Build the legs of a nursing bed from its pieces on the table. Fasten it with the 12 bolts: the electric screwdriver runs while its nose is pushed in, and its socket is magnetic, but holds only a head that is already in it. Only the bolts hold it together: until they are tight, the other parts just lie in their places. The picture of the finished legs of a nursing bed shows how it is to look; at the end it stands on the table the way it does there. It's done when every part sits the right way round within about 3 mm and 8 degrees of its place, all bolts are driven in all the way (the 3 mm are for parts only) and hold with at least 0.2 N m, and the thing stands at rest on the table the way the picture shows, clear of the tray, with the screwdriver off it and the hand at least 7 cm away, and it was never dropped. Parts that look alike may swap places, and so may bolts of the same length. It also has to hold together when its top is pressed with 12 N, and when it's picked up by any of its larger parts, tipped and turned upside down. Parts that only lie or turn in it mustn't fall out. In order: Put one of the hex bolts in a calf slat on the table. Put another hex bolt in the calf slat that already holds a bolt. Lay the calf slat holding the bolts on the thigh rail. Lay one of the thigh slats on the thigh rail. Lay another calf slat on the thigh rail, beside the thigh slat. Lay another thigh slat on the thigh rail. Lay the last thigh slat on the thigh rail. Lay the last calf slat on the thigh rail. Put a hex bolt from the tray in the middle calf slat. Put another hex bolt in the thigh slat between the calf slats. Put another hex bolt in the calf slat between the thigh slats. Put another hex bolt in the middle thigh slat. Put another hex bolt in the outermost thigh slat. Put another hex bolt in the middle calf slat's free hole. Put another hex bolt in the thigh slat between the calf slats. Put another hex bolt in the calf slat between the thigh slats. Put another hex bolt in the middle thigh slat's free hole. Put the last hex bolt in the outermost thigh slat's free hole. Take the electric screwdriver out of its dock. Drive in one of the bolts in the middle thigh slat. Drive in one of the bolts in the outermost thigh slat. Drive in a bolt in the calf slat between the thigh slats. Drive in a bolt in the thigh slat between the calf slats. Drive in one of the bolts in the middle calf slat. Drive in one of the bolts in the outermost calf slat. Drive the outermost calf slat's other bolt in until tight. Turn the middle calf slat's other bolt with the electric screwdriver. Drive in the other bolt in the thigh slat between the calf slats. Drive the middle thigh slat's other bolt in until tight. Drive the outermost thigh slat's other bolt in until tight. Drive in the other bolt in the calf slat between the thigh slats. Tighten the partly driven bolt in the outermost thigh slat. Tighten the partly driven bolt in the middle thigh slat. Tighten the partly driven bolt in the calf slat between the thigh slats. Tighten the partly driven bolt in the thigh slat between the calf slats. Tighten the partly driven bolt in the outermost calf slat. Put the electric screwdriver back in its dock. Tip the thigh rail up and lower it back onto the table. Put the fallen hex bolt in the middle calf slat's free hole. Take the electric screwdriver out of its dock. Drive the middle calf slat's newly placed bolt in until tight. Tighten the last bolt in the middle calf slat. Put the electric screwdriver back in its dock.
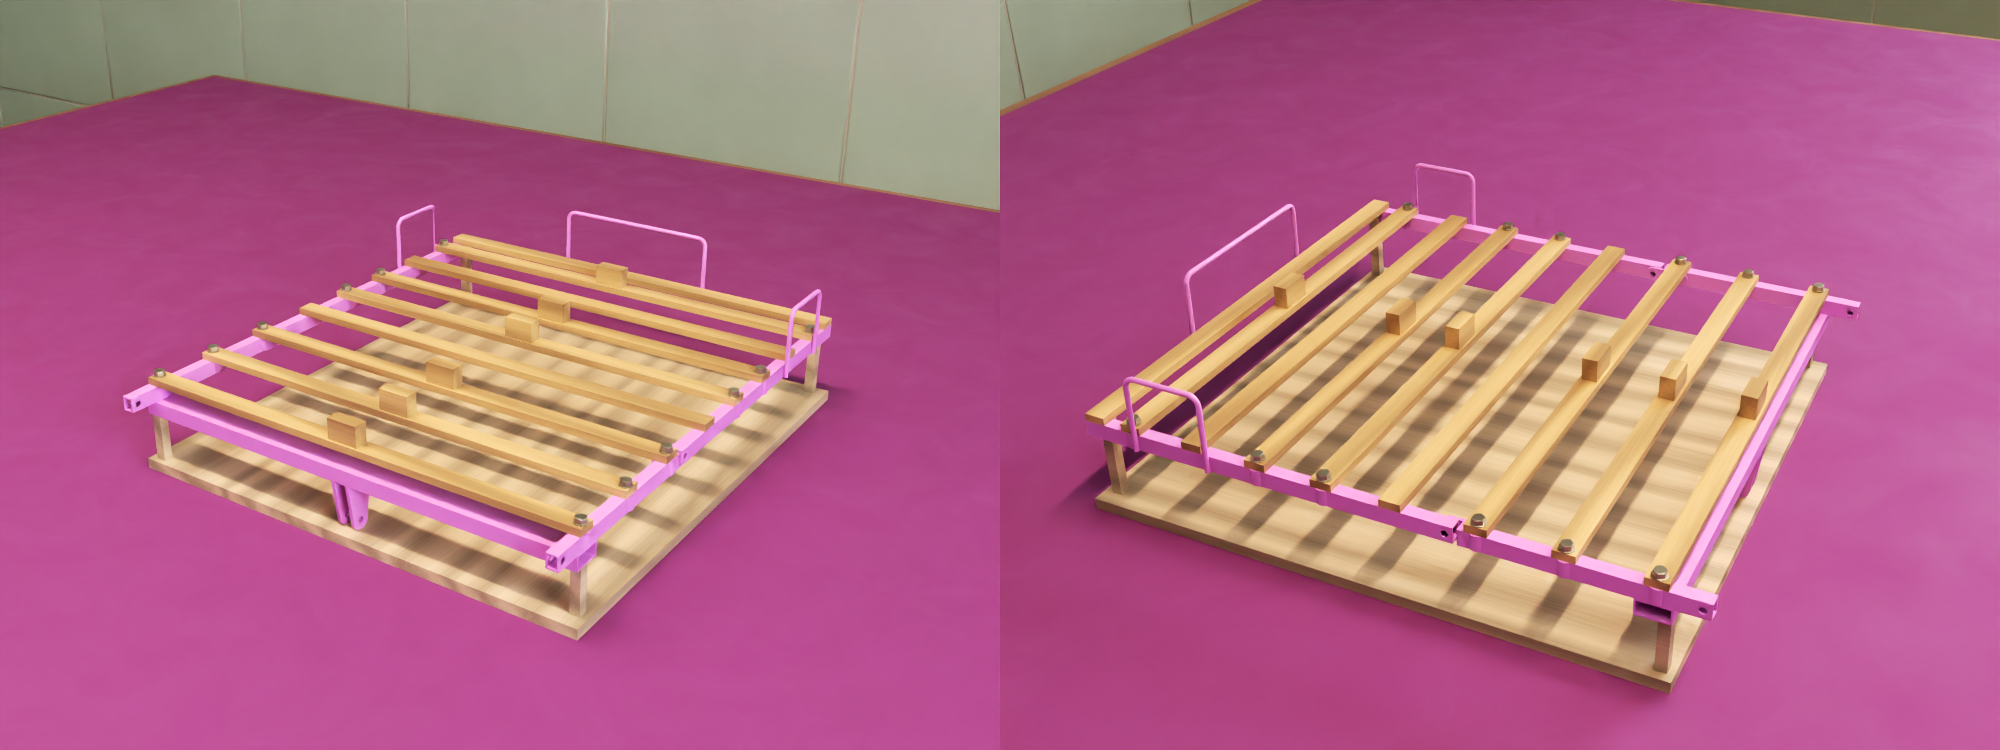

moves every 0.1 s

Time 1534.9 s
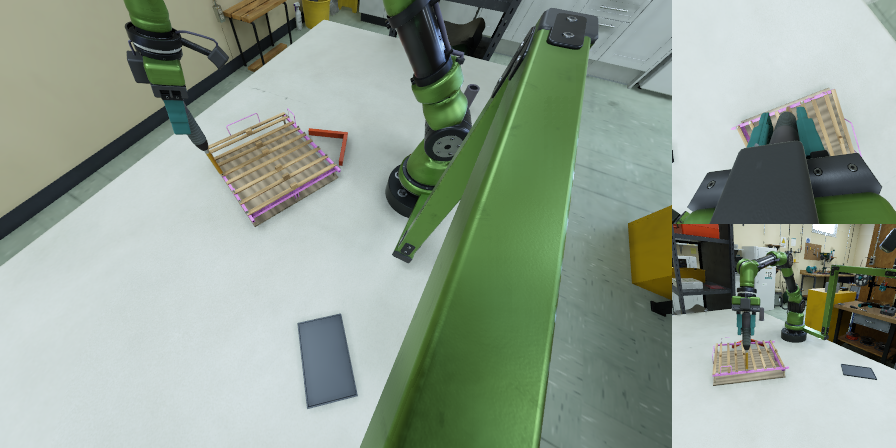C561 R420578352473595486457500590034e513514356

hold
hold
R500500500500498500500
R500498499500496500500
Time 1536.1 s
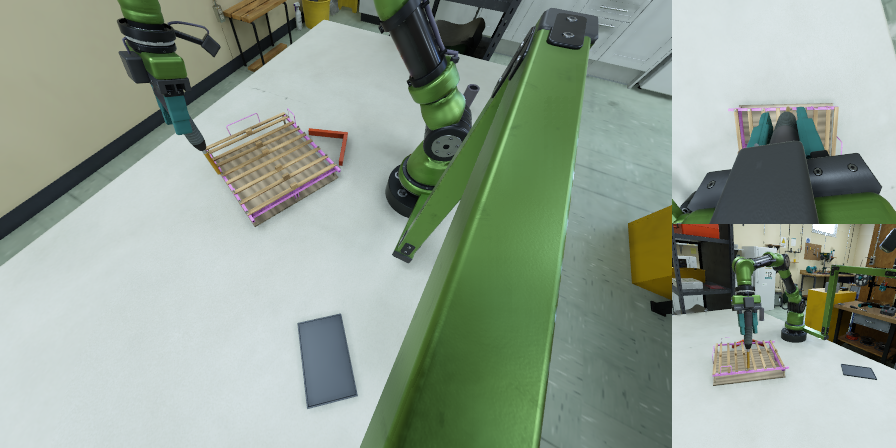C561 R420577349479595478428501570034e510517359

hold
hold
hold
hold
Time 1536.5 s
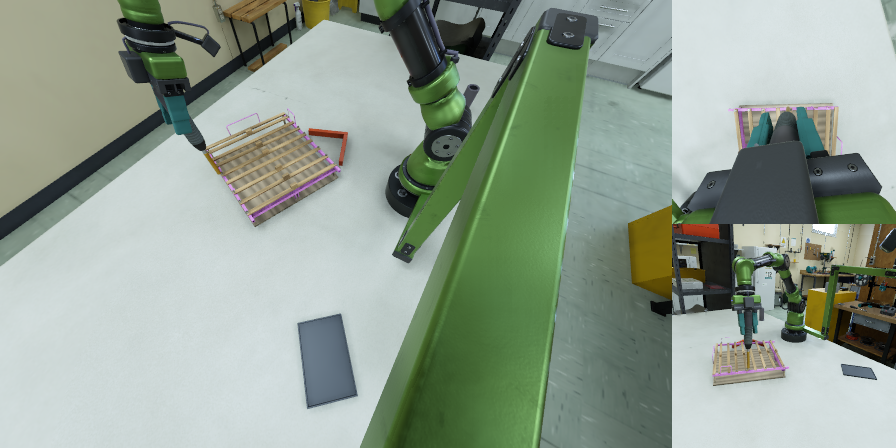C561 R420577349479595478429501570034e510517359

hold
hold
hold
hold
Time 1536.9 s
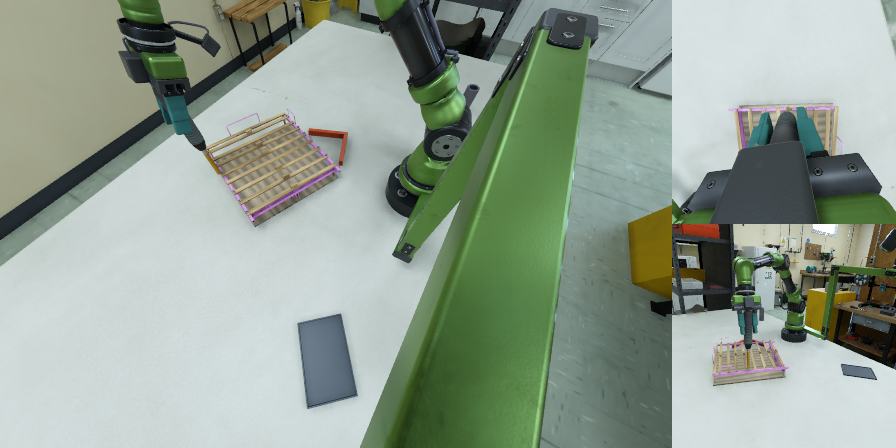C561 R420577349479595478429501570034e510517359

hold
hold
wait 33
R500499502
R500500504
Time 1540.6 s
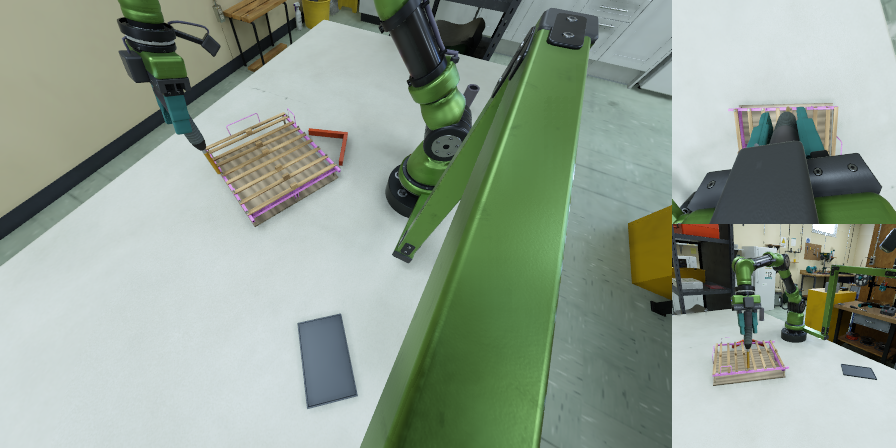C561 R420577350479595478429501570034e510517359

R500501506
R501501505
R501501503
R500501501
